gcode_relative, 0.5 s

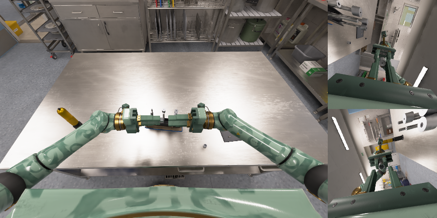R 367 -29 994, 0 100 -3, 0 -3 -100, 33. L 369 26 995, 6 -100 -5, 0 -5 100, 18. Base. Head 0 55. Camera 117 0 1431, 57 0 -82, 0 -100 0

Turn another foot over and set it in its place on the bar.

T1 G91 G1 X-3.9 Y-51.7 Z-21.3 A-18.1 B0.0 C-0.2 S32.6
T2 G91 G1 X19.7 Y16.8 Z-3.8 A18.2 B1.1 C0.2 S0.0
